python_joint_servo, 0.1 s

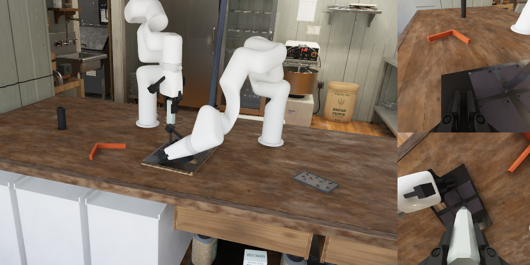R joints 45 -7 -9 126 -1 61 71, 406 -73 223, 0 1 -100, -55 -84 0, 34. L joints 20 40 7 106 72 56 -138, 495 -62 42, -25 -80 -54, -95 30 0, 12. Camera 1652 373 604, -91 -24 -35, -27 96 5
right.servo_j([0.794, -0.124, -0.151, 2.191, -0.018, 1.070, 1.233])
right.gripper.move(0.034)
left.servo_j([0.343, 0.697, 0.117, 1.842, 1.263, 0.982, -2.413])
left.gripper.move(0.012)

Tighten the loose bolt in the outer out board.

right.servo_j([0.793, -0.123, -0.151, 2.194, -0.018, 1.065, 1.232])
right.gripper.move(0.000)
left.servo_j([0.346, 0.704, 0.117, 1.843, 1.266, 0.972, -2.417])
